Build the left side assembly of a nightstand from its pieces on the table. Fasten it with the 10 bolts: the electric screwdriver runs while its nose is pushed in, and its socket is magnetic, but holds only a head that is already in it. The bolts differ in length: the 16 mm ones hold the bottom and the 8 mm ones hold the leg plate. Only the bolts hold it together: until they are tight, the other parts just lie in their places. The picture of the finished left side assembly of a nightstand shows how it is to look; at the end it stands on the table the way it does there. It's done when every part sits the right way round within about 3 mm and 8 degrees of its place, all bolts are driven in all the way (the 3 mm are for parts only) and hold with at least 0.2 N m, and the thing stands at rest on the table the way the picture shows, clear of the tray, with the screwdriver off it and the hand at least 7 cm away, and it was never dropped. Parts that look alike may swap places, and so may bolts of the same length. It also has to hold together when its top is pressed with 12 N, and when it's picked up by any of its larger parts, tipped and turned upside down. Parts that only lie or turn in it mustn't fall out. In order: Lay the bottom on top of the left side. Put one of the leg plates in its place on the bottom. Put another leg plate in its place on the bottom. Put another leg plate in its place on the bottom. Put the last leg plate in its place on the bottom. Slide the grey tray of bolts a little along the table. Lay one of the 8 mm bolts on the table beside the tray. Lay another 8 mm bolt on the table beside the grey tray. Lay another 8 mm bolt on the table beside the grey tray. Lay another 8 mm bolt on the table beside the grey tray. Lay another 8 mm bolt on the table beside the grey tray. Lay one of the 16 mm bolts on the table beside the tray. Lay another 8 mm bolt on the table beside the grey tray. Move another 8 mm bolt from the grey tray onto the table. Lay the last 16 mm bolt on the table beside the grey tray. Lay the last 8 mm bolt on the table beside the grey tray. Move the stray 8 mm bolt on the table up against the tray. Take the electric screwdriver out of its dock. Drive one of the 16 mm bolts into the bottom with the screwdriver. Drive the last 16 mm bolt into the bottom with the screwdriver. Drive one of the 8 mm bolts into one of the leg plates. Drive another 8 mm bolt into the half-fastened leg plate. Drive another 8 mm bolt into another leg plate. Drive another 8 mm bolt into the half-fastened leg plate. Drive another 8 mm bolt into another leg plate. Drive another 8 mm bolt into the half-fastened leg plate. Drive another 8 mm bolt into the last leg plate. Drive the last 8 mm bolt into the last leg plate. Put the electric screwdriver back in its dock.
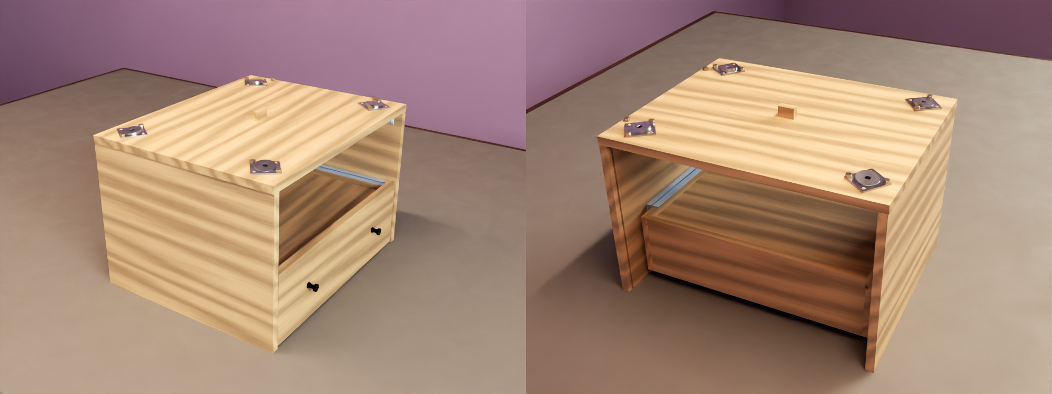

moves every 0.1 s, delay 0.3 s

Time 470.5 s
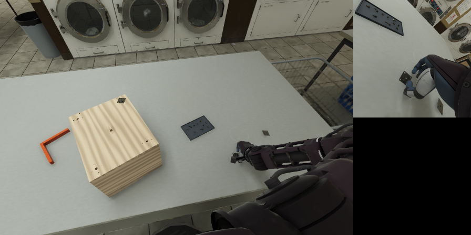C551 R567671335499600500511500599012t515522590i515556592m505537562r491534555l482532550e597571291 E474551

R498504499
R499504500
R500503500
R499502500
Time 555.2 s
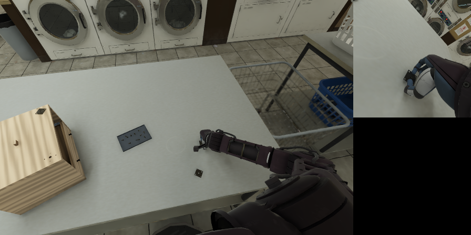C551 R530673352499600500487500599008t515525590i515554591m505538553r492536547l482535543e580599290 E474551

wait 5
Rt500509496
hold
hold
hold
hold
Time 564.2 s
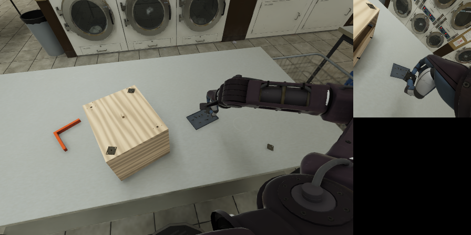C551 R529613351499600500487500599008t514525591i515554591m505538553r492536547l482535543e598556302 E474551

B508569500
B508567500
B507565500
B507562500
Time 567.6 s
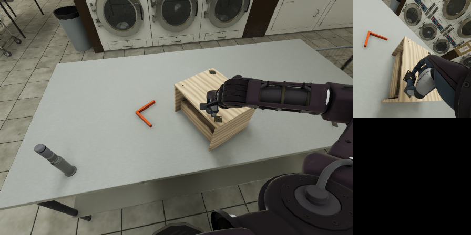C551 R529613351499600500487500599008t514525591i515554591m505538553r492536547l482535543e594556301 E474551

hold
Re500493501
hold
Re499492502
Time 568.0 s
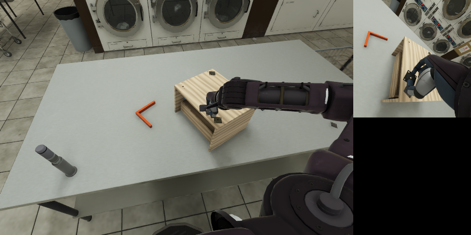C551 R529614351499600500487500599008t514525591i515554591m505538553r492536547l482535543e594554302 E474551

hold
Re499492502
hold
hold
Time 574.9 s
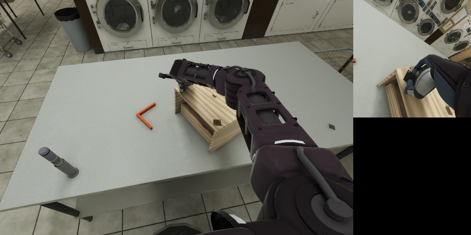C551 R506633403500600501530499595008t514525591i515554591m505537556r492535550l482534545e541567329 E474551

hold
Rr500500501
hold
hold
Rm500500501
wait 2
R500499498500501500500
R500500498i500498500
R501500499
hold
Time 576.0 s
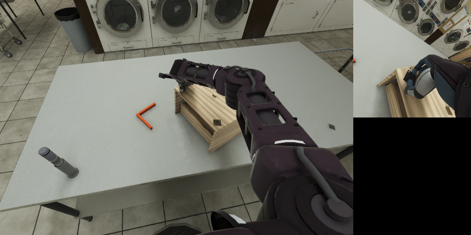C551 R506633403500600501530499595008t514525591i515554591m505537557r492535551l482534546e541567329 E474551

R501500499
hold
hold
hold
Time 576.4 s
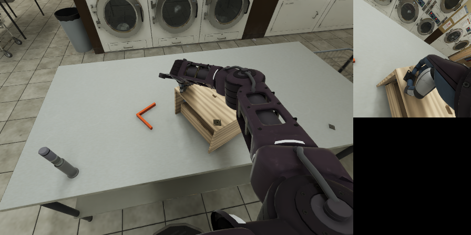C551 R507633403500600501531499595008t515525591i515554591m505537557r492535551l482534546e541567329 E474551

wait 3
Rt499502499
Rt500501500i500499500
Rt500499500i500501500
R500500498t500498500i500503500
hold
hold
Rt500499500
hold
hold
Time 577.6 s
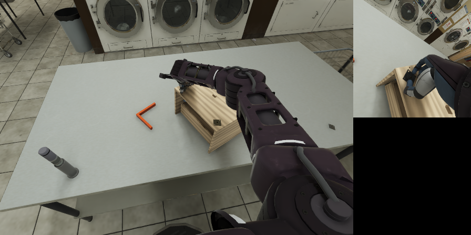C551 R507633402500600501531499595010t515523590i515555591m505537557r492535551l482534546e541567329 E474551

R499499499
Ri499501500
Ri499501501
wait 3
R500498499
R500495498
R501491498
R504489497m500500502r500500502l500499502
R508489496m500500504r500499502
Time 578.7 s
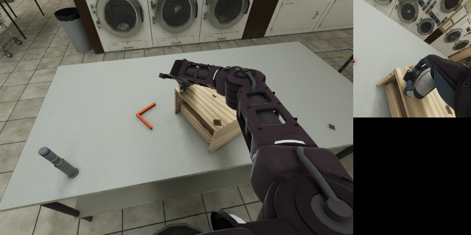C551 R507633402500600501531499595011t515522590i514557592m505537557r492535551l482534546e541567329 E474551

R511489495r500499503l500499502
R510491496t499500500m500500503r500500502l500499502
R506495497r500500502
Rl500500502
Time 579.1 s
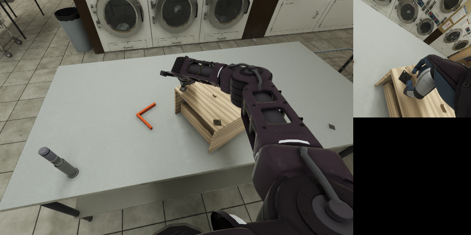C551 R509629402500600501531499595012t515522590i514557592m505537559r492534552l482533547e545565329 E474551

hold
hold
hold
hold
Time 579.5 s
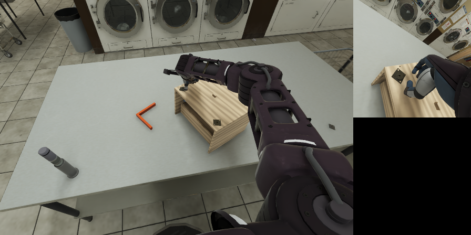C551 R511627401500600501531499595011t514522590i514557592m505537562r492534555l482532549e548564328 E474551

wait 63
R499497498
R499486498
R500474498
R500477498
hold
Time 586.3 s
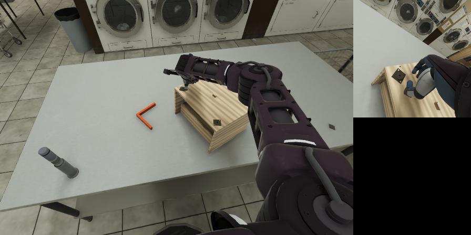C551 R511627401500600501531499595011t514522590i514557592m505537562r492534555l482533550e548564328 E474551

hold
hold
hold
R500499498
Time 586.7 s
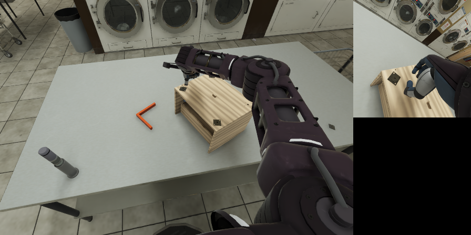C551 R511619401500600501531499595011t514522590i514557592m505537562r492534555l482533550e550561329 E474551

B500499500
B499495500
B498489500
B498484500
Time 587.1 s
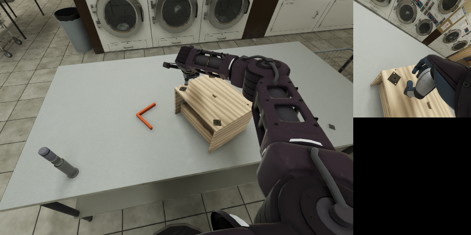C551 R511619401500600501531499595011t514522590i514557592m505537562r492534555l482533550e550561329 E474551

B497479500
B496473500
B496468500
B495463499
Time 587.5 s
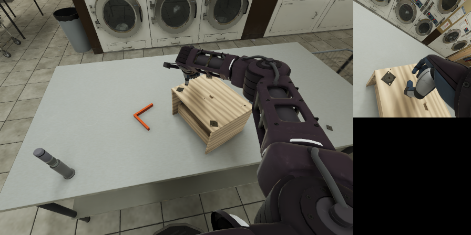C551 R512619401500600501531499595011t514522590i514557592m505537562r492534555l482533550e550561328 E474551

B494460499
B494456500
B494451500
B493448499
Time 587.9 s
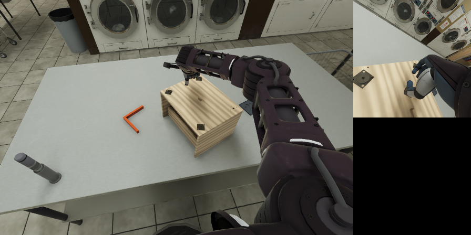C551 R512620401500600501531499595011t514522590i514557592m505537562r492534555l482533550e549561328 E474551

B492446499
B492443500
B492441500
B492439499
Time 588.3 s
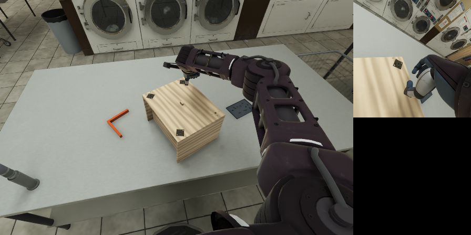C551 R512620401500600501531499595011t514522590i514557592m505537562r492534555l482533550e548561328 E474551

B492439499
B492438500
B492439500
B491439499
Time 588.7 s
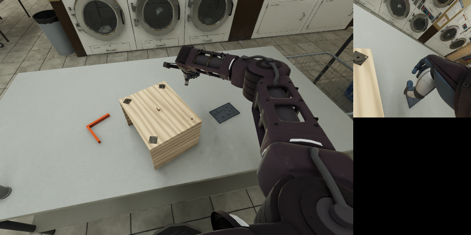C551 R512619401500600501531499595011t514522590i514557592m505537562r492534555l482533550e547561327 E474551

B491440499
B492441500
B493444500
B493447499
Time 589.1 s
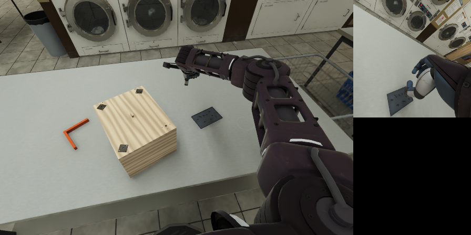C551 R511620400500600501531499595011t514522590i514557592m505537562r492534555l482533550e547561327 E474551

B493449499
B493452500
B494456500
B494461500
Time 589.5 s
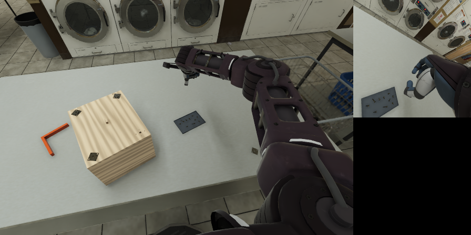C551 R511620400500600501531499595011t514522590i514557592m505537562r492534555l482533550e547561327 E474551

B495464500
B496470500
B497475499
B497480500
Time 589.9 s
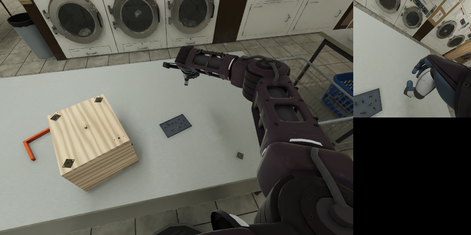C551 R511620400500600501531499595011t514522590i514557592m505537562r492534555l482533550e548561328 E474551

B498485500
B499490500
hold
hold
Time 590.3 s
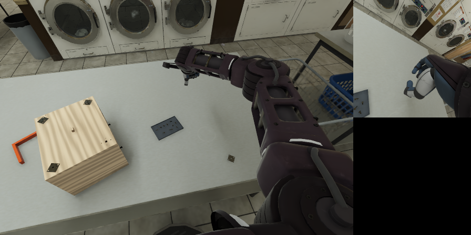C551 R511620400500600501531499595011t514522590i514557592m505537562r492534555l482533550e549561328 E474551

hold
hold
hold
hold
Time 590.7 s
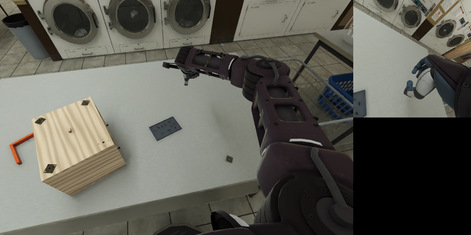C551 R511619400500600501531499595011t514522590i514557592m505537562r492534555l482533550e550561328 E474551

hold
hold
hold
hold
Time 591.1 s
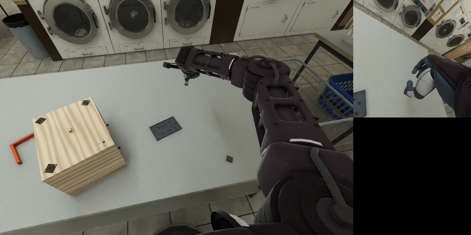C551 R512619401500600501531499595011t514522590i514557592m505537562r492534555l482533550e550561329 E474551

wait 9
R501500497t500499500
R510508485
R520518472i500501499
R526524464
R528525462t500499500i500501500
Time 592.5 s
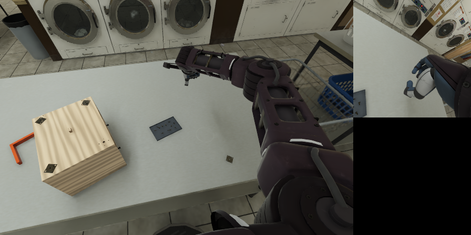C551 R512620400500600501531499595012t514522590i514557592m505537562r492534555l482533550e551561328 E474551

R527524463
R526523464t500499500i500501500e531502483
R525523464
R525524464t500499500
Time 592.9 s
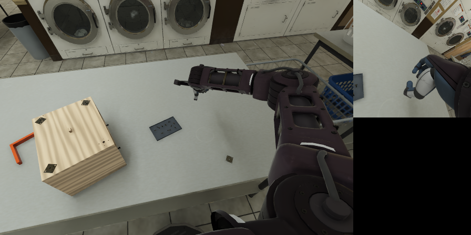C551 R523630386500600501531499595013t514521590i514558591m505537562r492534555l482533550e565564323 E474551

R526525464
R526524464t500499500i500501500
R526524463500501500500
R527525463t500499500
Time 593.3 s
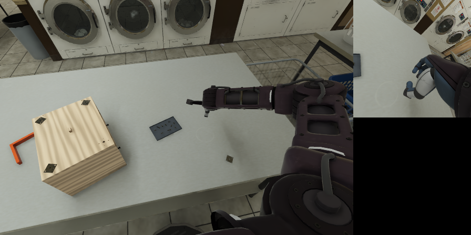C551 R534640371500600501531499595014t514520590i514559591m505537562r492534555l482533550e577565316 E474551

R526525464
R525525464t500499500i500501500e513499487
R524524464
R525524465t500499500
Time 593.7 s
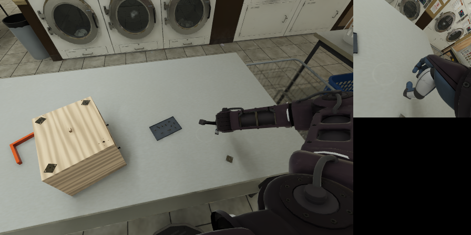C551 R545651356500600501532499595016t514520590i514560591m505537562r492534555l482533550e586566308 E474551

R527525465
R525524466
R517515477
R506506491
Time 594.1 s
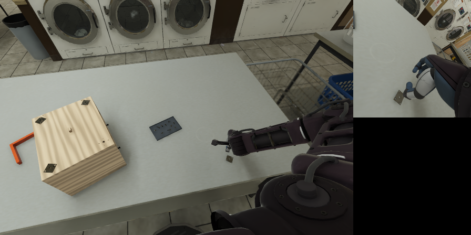C551 R556661341500600501532499595017t514519590i514560591m505537562r492534555l482533550e591566303 E474551

hold
hold
R499499500
hold
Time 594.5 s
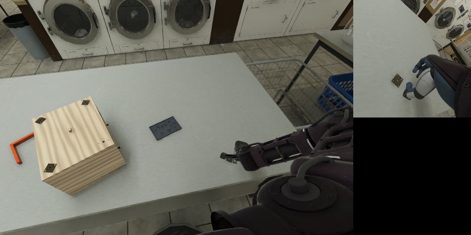C551 R562666334499600501532499595017t514518590i514560591m505537562r492534555l482533550e593568300 E474551

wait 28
Rt500499501i499502502
Rt500494508i498508509
Rt501484513i498518513
Rt501476511i500523509
Rt500479505i501518502
